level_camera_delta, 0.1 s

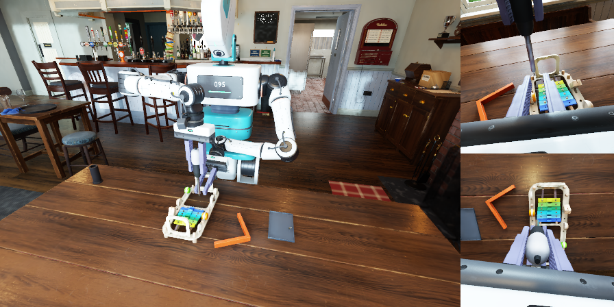R -114 394 669, 1 100 0, -93 0 37, 34. L -110 508 698, -27 38 -88, -96 -1 29, 25. Base. Camera 644, 0 45 89, 100 -1 0

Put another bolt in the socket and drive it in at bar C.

R493528516500483500490 L480515514532495491500
